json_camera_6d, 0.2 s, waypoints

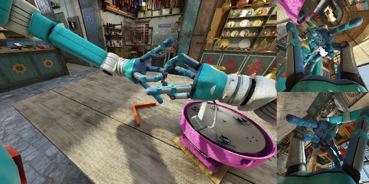R 69 -44 253, -82 -28 51, -1 -87 -49, 27, tips 0 -21 111, 96 0 108, 0 19 111, -96 0 108. L 73 -43 251, 82 28 -49, 57 -41 72, 17, tips 0 15 111, 84 0 118, 0 -15 110, -84 0 118. Base. Head 35 30. Camera 325, 0 -87 -50
{"right": {"position": [0.069, -0.044, 0.253], "rotation": [-0.579, 0.409, -0.705, -0.013, -0.869, -0.494], "gripper": 0.027, "thumb": [0.000, -0.021, 0.111], "index": [0.096, 0.000, 0.108], "middle": [0.000, 0.019, 0.111], "ring": [-0.096, 0.000, 0.108]}, "left": {"position": [0.073, -0.043, 0.251], "rotation": [-0.004, 0.868, 0.497, 0.568, -0.407, 0.715], "gripper": 0.017, "thumb": [0.000, 0.015, 0.111], "index": [0.084, 0.000, 0.118], "middle": [0.000, -0.015, 0.110], "ring": [-0.084, 0.000, 0.118]}, "base": [0.000, 0.000, 0.000], "head": [0.605, 0.519]}

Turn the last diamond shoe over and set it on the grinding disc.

{"right": {"position": [0.068, -0.044, 0.253], "rotation": [-0.579, 0.409, -0.705, -0.013, -0.870, -0.494], "gripper": 0.011, "thumb": [0.000, -0.018, 0.109], "index": [0.088, 0.000, 0.115], "middle": [0.000, 0.015, 0.109], "ring": [-0.089, 0.000, 0.114]}, "left": {"position": [0.073, -0.043, 0.251], "rotation": [-0.003, 0.868, 0.496, 0.569, -0.407, 0.715], "gripper": 0.003, "thumb": [0.000, 0.013, 0.110], "index": [0.088, 0.000, 0.115], "middle": [0.000, -0.011, 0.109], "ring": [-0.087, 0.000, 0.115]}, "base": [0.000, 0.000, 0.000], "head": [0.603, 0.519]}
